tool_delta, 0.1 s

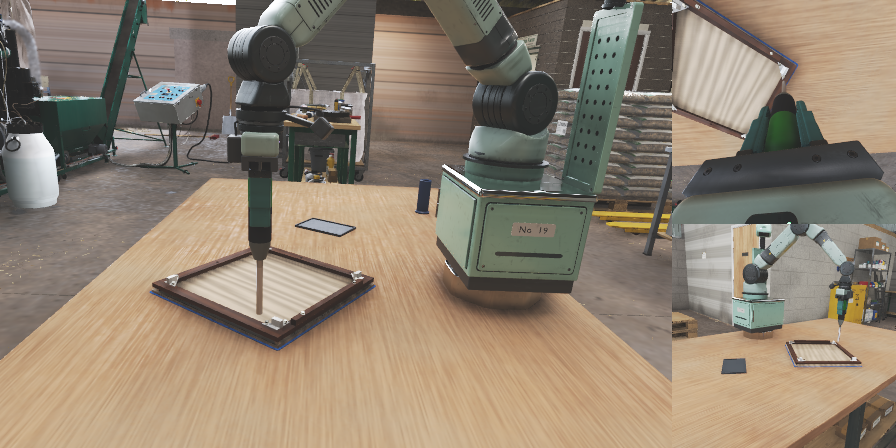R -102 192 660, 0 100 0, 12 0 -99, 35. Camera 396, 2 29 96, 100 -5 0

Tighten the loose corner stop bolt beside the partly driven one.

R511501505500500500490
